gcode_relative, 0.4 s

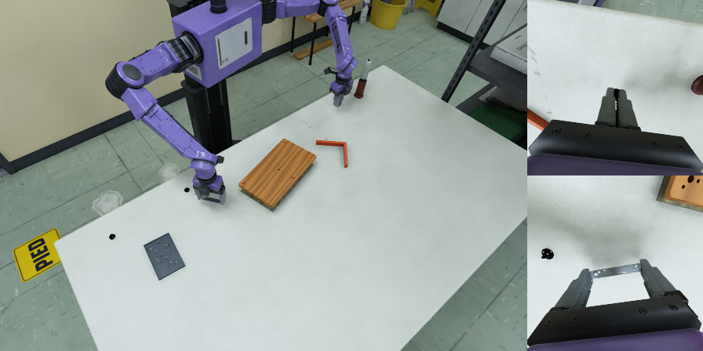R 441 -459 52, 1 0 -100, 89 46 1, 81. L 486 298 64, 0 0 -100, 23 97 0, 8. Base. Camera 1044 -839 1088, -41 45 -79, 74 67 0

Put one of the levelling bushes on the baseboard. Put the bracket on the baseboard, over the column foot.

T1 G91 G1 X0.7 Y-0.1 Z38.5 A0.0 B0.0 C0.0 S76.5
T2 G91 G1 X-7.1 Y-78.1 Z24.3 A0.2 B0.1 C-18.4 S5.2
